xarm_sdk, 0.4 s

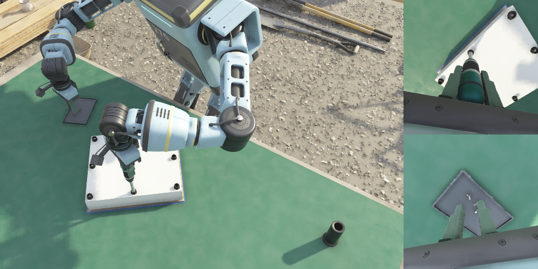R 474 -192 804, -3 0 -100, 14 -99 0, 24. L 512 310 954, 1 -1 -100, 0 -100 1, 31. Base. Camera 745 915 1819, -43 -49 -76, -76 65 0
right.set_servo_cartesian([474.2, -192.5, 803.8, -179.9, 1.9, 7.9])
right.set_gripper_position(182)
left.set_servo_cartesian([511.7, 309.7, 954.4, 179.5, -0.3, 0.0])
left.set_gripper_position(237)
base.move(0.0, 0.0, 0.0)

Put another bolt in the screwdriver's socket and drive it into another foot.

right.set_servo_cartesian([480.7, -191.6, 791.3, -179.9, 1.9, 7.9])
right.set_gripper_position(135)
left.set_servo_cartesian([511.7, 309.6, 949.5, 179.6, -0.4, -0.1])
left.set_gripper_position(0)
